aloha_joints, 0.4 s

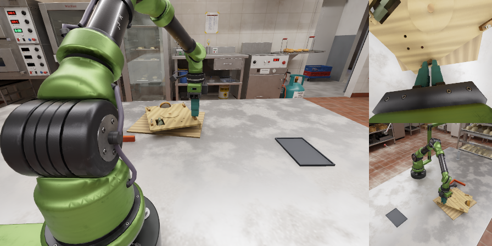R joints 4 45 -27 82 3 68 47, 466 -183 59, 0 -1 -100, 98 -20 0, 11. Camera -174 -122 314, 90 -2 -43, -3 -100 -1
[0.065, 0.782, -0.473, 1.436, 0.060, 1.186, 0.817, 0.12]

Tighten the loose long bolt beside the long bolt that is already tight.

[0.121, 0.771, -0.383, 1.426, -0.010, 1.172, 0.522, 0.12]
